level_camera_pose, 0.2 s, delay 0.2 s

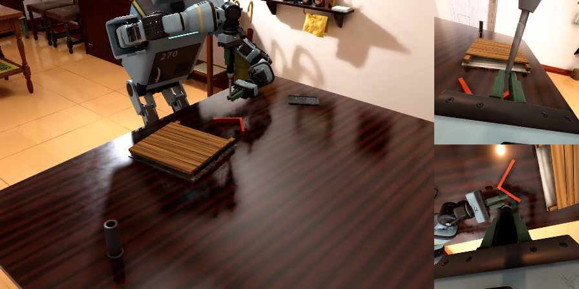R 54 635 1809, 0 100 -1, -67 0 -74, 30. L 61 807 1815, -66 15 -73, -74 0 67, 11. Base. Camera 920, 0 50 87, 100 0 0
R514659702500600499433500426030 L515702704434515427426500567011 B500500500

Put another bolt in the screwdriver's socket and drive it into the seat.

R513658703500600500433500426000 L517702705433514427426500567009
